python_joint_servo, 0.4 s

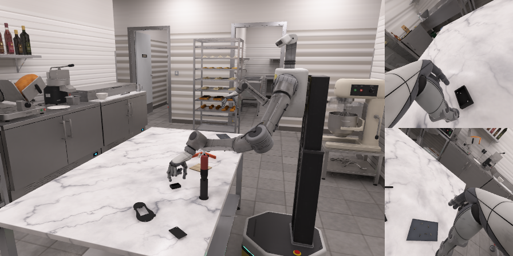R joints -1 47 24 123 54 -91 7, 484 -541 1029, 0 0 -100, 100 6 0, 104, tips 9 -10 133, 25 112 135, 6 113 135, -11 113 131. L joints 15 56 -37 96 15 -70 87, 593 518 820, 2 2 -100, -69 -72 -3, 41, tips 12 -11 134, 17 -90 135, 6 -47 80, -11 -43 72. Torso joints 803. Base. Camera 140 1751 1424, 28 -93 -24, -96 -29 0
right.servo_j([-0.018, 0.823, 0.427, 2.151, 0.939, -1.585, 0.117])
right.gripper.move(0.104)
right.move_thumb(0.009, -0.010, 0.133)
right.move_index(0.025, 0.112, 0.135)
right.move_middle(0.006, 0.113, 0.135)
right.move_ring(-0.011, 0.113, 0.131)
left.servo_j([0.254, 0.974, -0.637, 1.668, 0.255, -1.230, 1.526])
left.gripper.move(0.041)
left.move_thumb(0.012, -0.011, 0.134)
left.move_index(0.017, -0.090, 0.135)
left.move_middle(0.006, -0.047, 0.080)
left.move_ring(-0.011, -0.043, 0.072)
torso.move(0.803)
base.move(0.000, 0.000, 0.000)

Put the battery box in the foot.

right.servo_j([-0.017, 0.823, 0.426, 2.151, 0.938, -1.585, 0.117])
right.move_middle(0.007, 0.113, 0.135)
left.servo_j([0.255, 0.956, -0.645, 1.634, 0.241, -1.207, 1.527])
left.move_thumb(0.012, -0.012, 0.134)
